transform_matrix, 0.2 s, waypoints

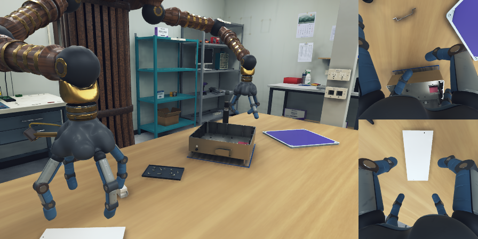R 735 -494 894, 0 0 -100, -5 100 0, 141, tips 0 -82 179, 78 0 180, 0 78 180, -78 0 180. L 539 517 894, -2 -1 -100, 54 84 -2, 54, tips 0 37 167, 145 0 158, 0 -37 167, -146 0 158. Base. Camera 1220 -706 1198, -67 70 -25, 72 70 1
right matrix: -0.999 -0.050 -0.003 0.735 -0.050 0.999 -0.001 -0.494 0.003 -0.001 -1.000 0.894; gripper: 0.141; thumb: 0.000 -0.082 0.179; index: 0.078 0.000 0.180; middle: 0.000 0.078 0.180; ring: -0.078 0.000 0.180
left matrix: -0.840 0.542 -0.025 0.539 0.543 0.840 -0.009 0.517 0.016 -0.021 -1.000 0.894; gripper: 0.054; thumb: 0.000 0.037 0.167; index: 0.145 0.000 0.158; middle: 0.000 -0.037 0.167; ring: -0.146 0.000 0.158
base: 0.000 0.000 0.000

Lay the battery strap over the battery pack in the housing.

right matrix: -0.999 -0.050 -0.003 0.736 -0.050 0.999 -0.001 -0.494 0.003 0.000 -1.000 0.894; gripper: 0.150; thumb: 0.000 -0.085 0.179; index: 0.085 0.000 0.179; middle: 0.000 0.085 0.179; ring: -0.085 0.000 0.179
left matrix: -0.650 0.760 -0.011 0.485 0.760 0.650 -0.002 0.597 0.006 -0.010 -1.000 0.890; index: 0.146 0.000 0.158; ring: -0.145 0.000 0.158
